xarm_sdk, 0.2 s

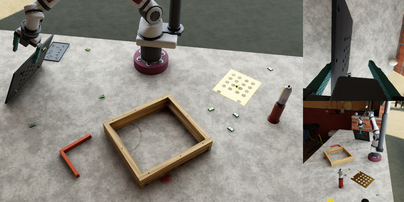R 244 -487 192, -8 -46 -88, -15 -87 47, 80. Camera 1135 169 966, -67 -10 -73, -15 99 0
arm.set_servo_cartesian([243.9, -486.8, 191.6, 152.2, 0.1, -10.1])
arm.set_gripper_position(850)

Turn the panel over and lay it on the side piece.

arm.set_servo_cartesian([242.8, -494.1, 187.6, 152.9, -0.4, -9.9])
